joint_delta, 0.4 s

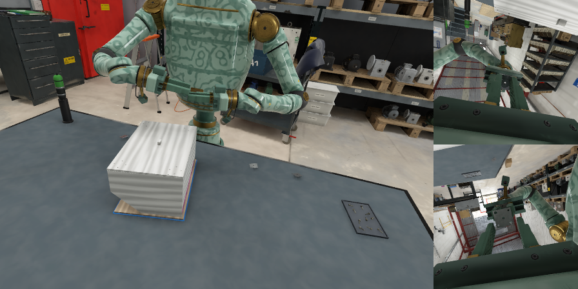R joints 55 25 -60 91 145 -72 128, 404 54 318, -35 92 -20, -93 -36 -1, 42. L joints 8 38 -24 121 119 -41 -58, 399 71 294, 34 -94 0, 94 34 1, 16. Torso joints 384. Base. Camera 1128 355 574, -84 -20 -51, -29 95 10

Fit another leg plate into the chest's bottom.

R503509505495515486498500 L491515511506512496502496 B500500500
